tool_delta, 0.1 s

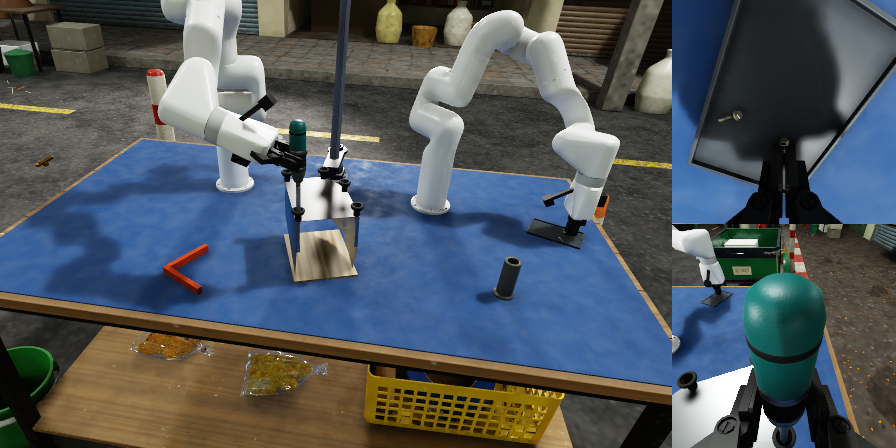R -78 376 858, 93 32 -15, -16 0 -99, 34. L 722 677 1106, 1 100 0, 11 0 99, 2. Camera 705, 2 53 85, 100 -4 0

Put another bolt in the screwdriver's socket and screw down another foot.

R499500499500500500490 L501501504500500500498
